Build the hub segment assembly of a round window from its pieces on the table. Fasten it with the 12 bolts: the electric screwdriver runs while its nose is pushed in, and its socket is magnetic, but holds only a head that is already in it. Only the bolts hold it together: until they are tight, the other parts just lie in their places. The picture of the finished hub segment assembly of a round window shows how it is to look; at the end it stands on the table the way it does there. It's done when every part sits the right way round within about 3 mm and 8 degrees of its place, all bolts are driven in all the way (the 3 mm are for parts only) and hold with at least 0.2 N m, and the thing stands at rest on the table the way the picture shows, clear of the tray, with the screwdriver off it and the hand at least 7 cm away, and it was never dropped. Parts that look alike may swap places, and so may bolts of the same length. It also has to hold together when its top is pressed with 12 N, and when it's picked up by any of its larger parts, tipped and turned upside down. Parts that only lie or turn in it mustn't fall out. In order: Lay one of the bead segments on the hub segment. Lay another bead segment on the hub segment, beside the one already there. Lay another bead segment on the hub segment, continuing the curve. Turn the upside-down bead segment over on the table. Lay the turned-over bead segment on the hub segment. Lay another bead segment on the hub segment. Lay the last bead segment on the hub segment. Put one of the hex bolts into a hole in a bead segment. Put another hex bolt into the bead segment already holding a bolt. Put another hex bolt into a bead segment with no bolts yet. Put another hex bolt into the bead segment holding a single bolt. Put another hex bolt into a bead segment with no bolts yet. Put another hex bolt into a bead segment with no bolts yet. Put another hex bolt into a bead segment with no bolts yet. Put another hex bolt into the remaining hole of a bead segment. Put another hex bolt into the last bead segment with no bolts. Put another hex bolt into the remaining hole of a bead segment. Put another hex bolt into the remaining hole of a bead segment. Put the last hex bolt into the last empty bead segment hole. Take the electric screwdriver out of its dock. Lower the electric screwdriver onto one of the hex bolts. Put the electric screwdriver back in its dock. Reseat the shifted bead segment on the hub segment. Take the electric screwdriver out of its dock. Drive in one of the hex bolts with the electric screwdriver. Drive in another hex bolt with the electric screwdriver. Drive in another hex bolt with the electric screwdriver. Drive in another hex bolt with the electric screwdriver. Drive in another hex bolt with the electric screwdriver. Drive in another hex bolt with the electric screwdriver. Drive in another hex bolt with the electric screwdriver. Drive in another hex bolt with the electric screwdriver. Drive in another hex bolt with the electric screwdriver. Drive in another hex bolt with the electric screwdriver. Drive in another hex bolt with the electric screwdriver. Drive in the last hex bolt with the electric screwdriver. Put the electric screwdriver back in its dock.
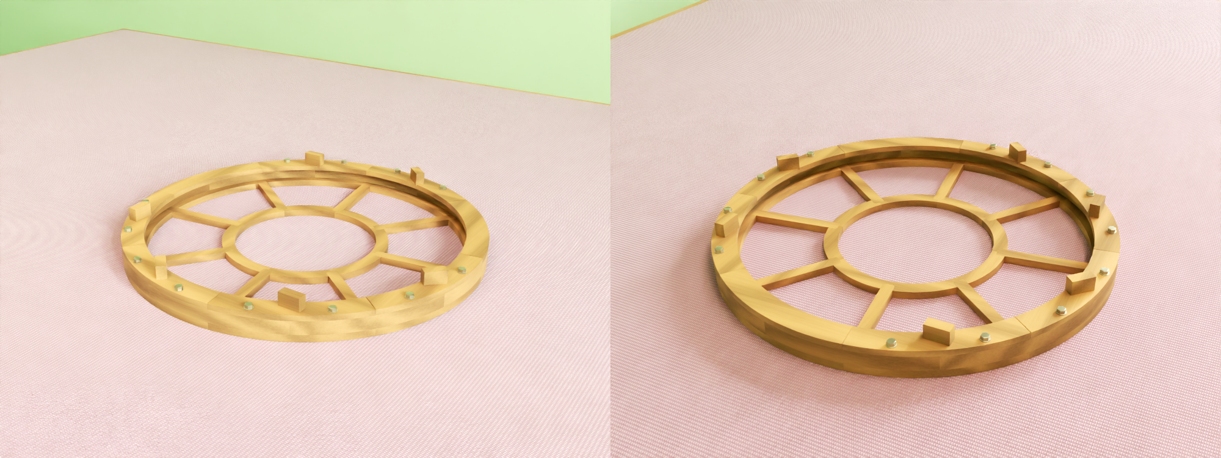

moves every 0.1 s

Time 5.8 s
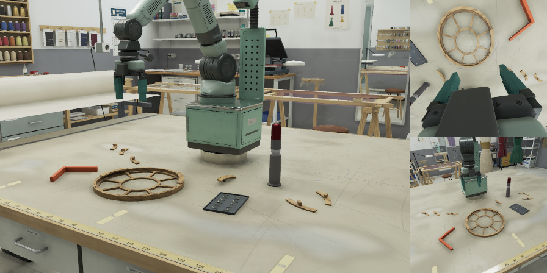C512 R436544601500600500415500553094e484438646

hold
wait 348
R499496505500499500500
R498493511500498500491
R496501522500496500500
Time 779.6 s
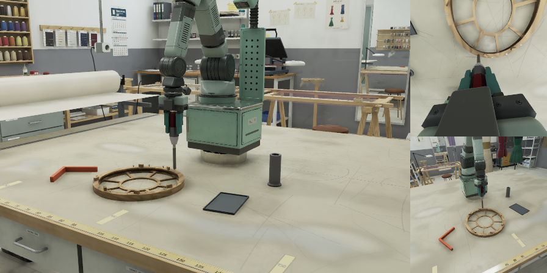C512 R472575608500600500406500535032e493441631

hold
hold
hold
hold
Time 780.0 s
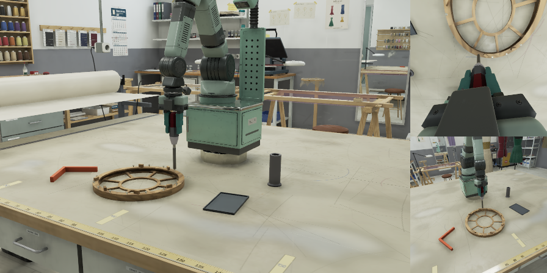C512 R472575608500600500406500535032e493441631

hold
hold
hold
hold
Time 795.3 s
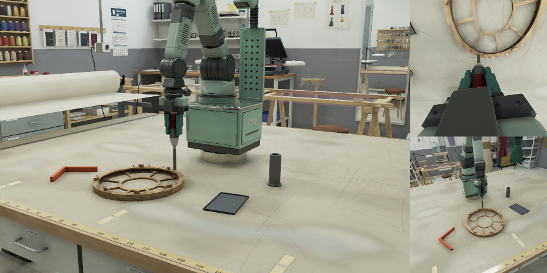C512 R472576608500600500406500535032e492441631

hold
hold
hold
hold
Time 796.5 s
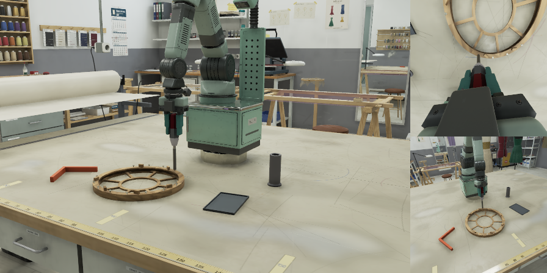C512 R472576608500600500406500535032e492441631

hold
hold
hold
hold
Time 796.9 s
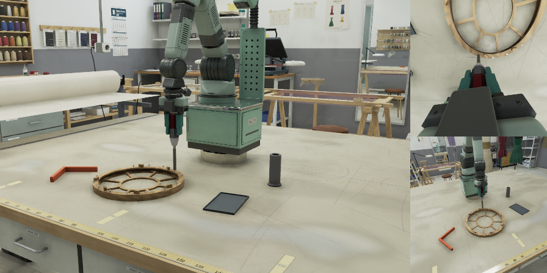C512 R472576608500600500406500535032e492441631

hold
hold
hold
hold
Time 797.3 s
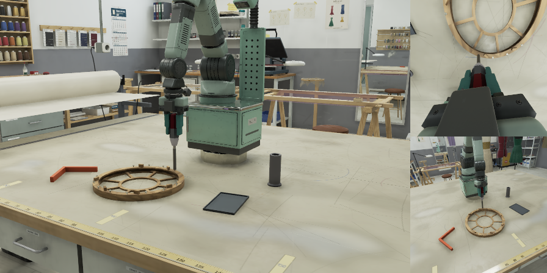C512 R472576608500600500406500535032e492441631

hold
hold
hold
hold
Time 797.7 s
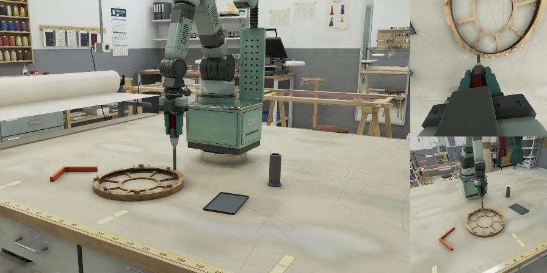C512 R472576608500600500406500535032e492441631

R500503501
hold
R500503501
R501503500
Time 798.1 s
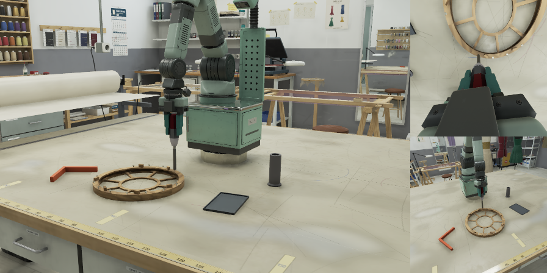C512 R472576608500600500406500535032e491442631

hold
R501503501
hold
hold
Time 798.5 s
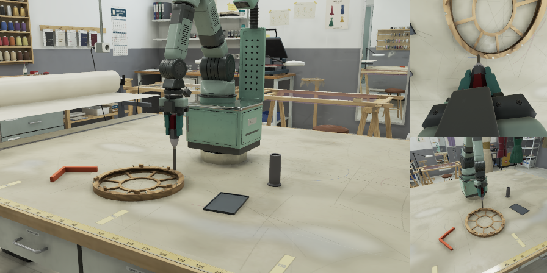C512 R472577608500600500406500535032e492442630

hold
hold
R501503500
hold
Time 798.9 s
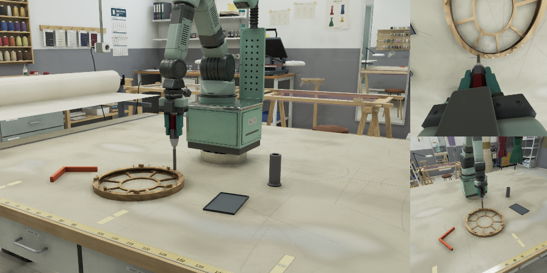C512 R472577608500600500406500535032e492442630

R500503500
R500503501
hold
hold
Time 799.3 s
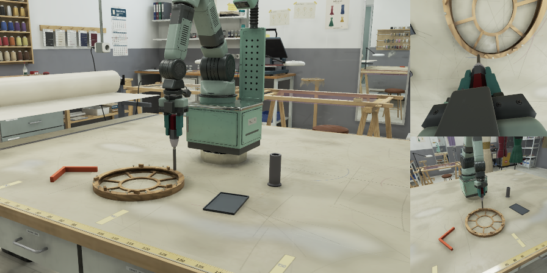C512 R472577608500600500406500535032e491442630

R501503500
hold
hold
hold
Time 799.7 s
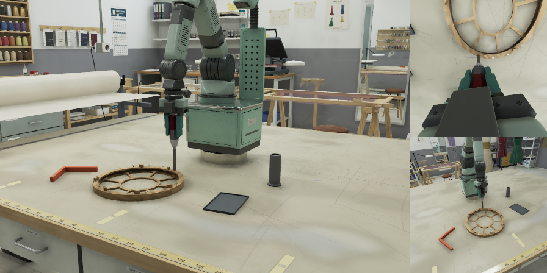C512 R472577608500600500406500535032e491442630

hold
hold
R500503501
hold
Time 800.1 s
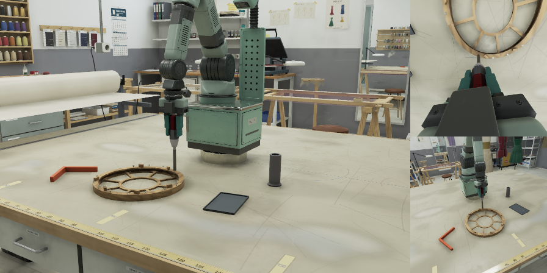C512 R472577608500600500406500535032e491442630

hold
hold
R501503501
hold
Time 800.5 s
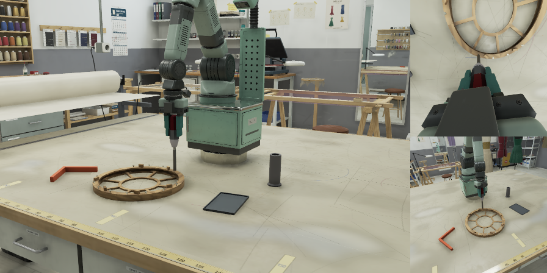C512 R472577608500600500406500535032e491442630

R500503501
hold
R500503500
hold
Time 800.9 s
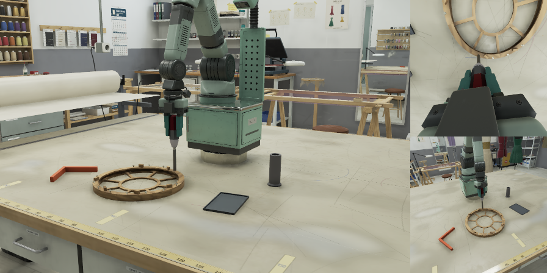C512 R472578608500600500406500535032e491442630

R500503501
hold
hold
hold
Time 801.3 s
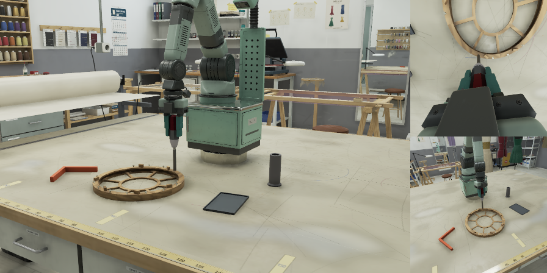C512 R472578608500600500406500535032e491442630

hold
hold
hold
hold
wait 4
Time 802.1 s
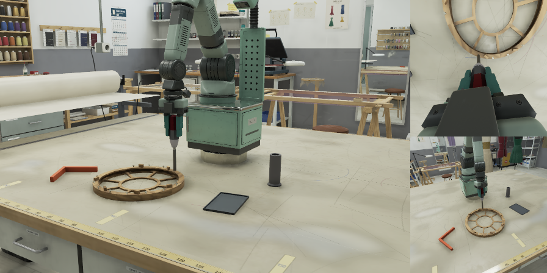C512 R472578608500600500406500535032e491442630

hold
hold
hold
hold
hold
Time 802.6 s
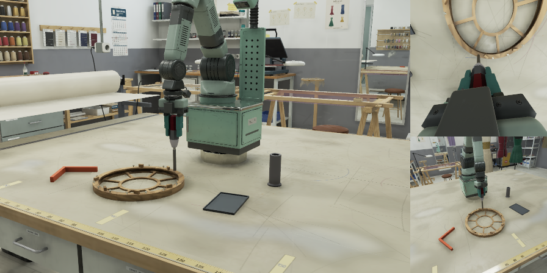C512 R472578608500600500406500535032e491442630

hold
hold
hold
hold
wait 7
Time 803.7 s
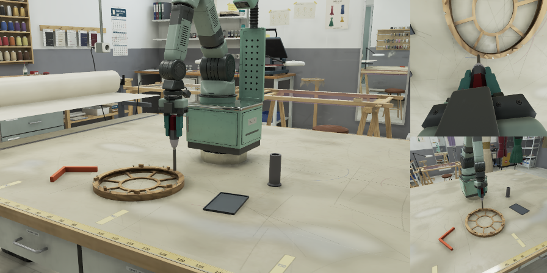C512 R472578608500600500406500535032e491442630

hold
R500502501
R500500500
R499499501500500499500
R498498502499500498500
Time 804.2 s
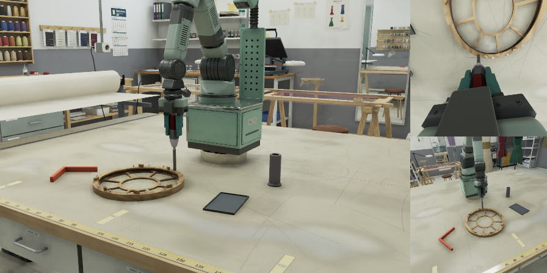C512 R472577608501600500406501535032e491442630

R495499504497500496500
R492500505496500493500
R488501507495500490500
R486502508494500489500
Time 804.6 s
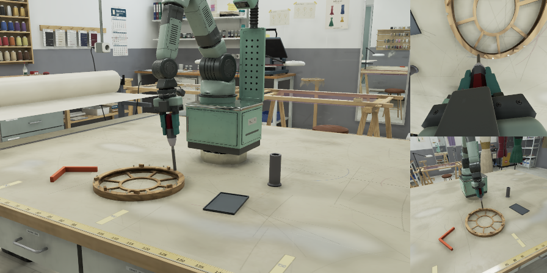C512 R469577610511599493407512534032e480442638

R486503508493500489500
R485504508494500489500
R486504508494500489500
R487504508494501491500e473512517
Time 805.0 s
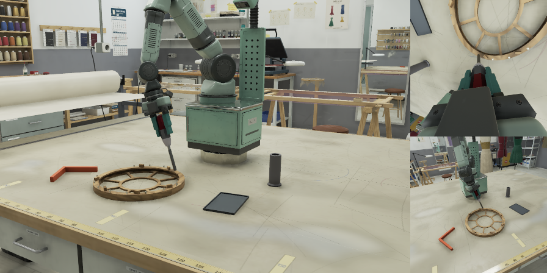C512 R463578613528594483411532532032e463447649

R490503506496501494500
R492500505497500496500
R495493503499500499500
R499483501501500503500
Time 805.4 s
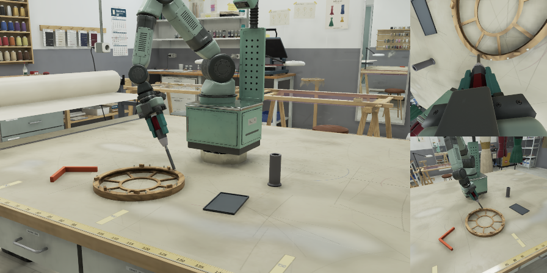C512 R460578616535591478414540530032e459449653

R500479500505500507500
R500480500507500511500
R501486500509500514500
R501491500510500515500
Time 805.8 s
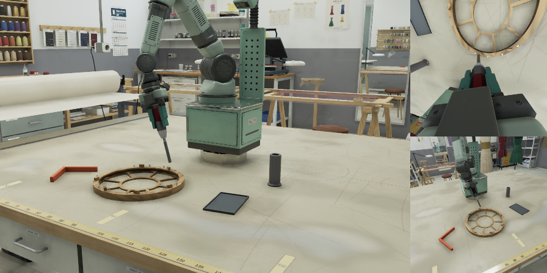C512 R460571616521597487409524533032e474441650

R501497500509500514500
R500500500507500513500
R500504500505500510500
R500507499504500507500
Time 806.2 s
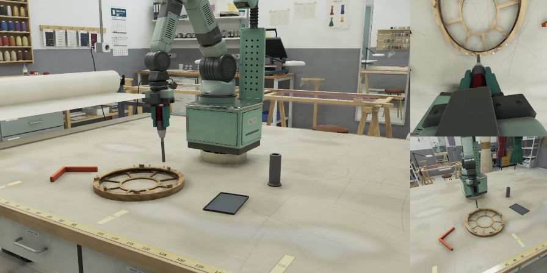C512 R460571616503600498406503535032e484439642

R500507499
hold
hold
hold
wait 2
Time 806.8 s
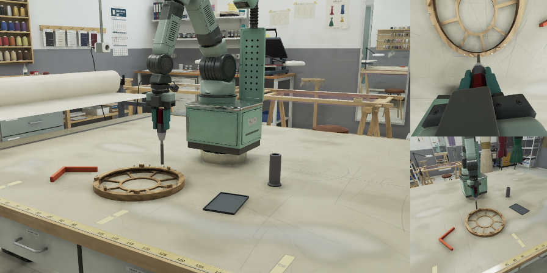C512 R460573615500600500406500535032e485440639

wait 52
R500500501
R501500502
R503501504
R503501504
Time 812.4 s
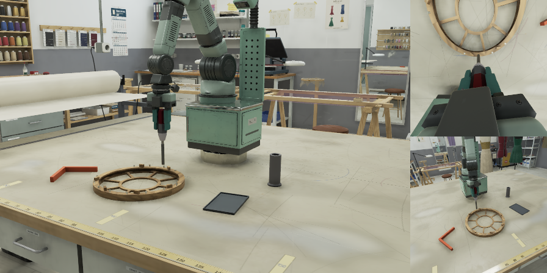C512 R461573617500600500406500535032e485440639

R502501503
R501501502
R501501502
R500501501
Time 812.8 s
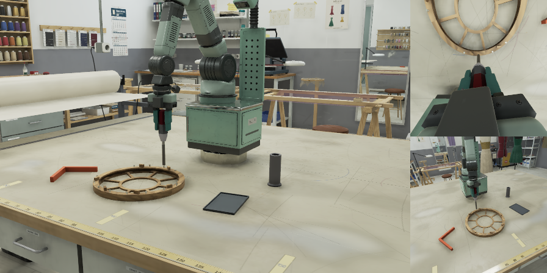C512 R461574617500600500406500535032e484440639

R500501500
hold
R501500500
R500500500
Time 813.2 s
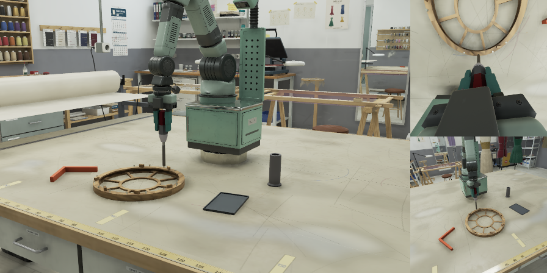C512 R461575617500600500406500535032e484440638

R500501500
hold
R501501501
hold
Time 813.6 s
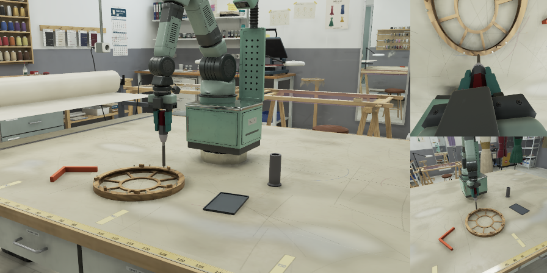C512 R461575617499600499406500535032e484440638

R500502501
hold
R500503500
R500503500
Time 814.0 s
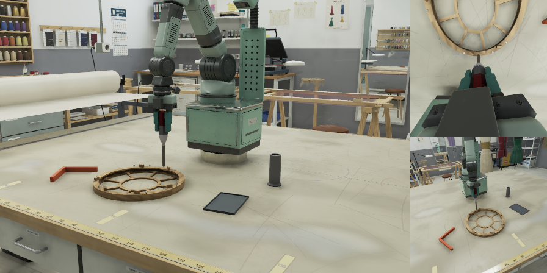C512 R461575617500600499406500535032e483441638

R500504501
hold
R501504501
R500504500
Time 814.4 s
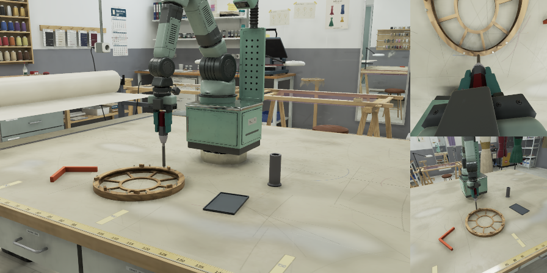C512 R461576617500600499406500535032e483441638

hold
R500503501
R501504501
hold
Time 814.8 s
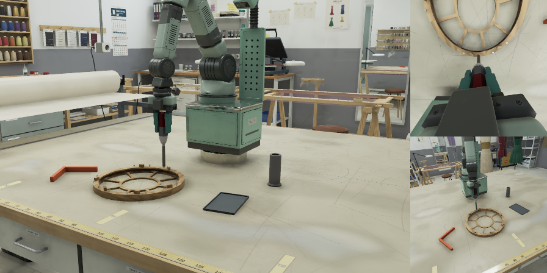C512 R461576617500600499406500535032e483441638

R501504501
hold
hold
hold
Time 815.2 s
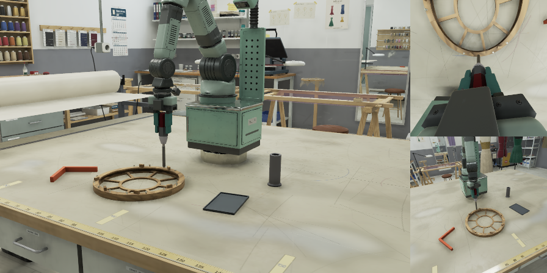C512 R461577617500600499406500535032e482441637

R500503500
hold
hold
hold
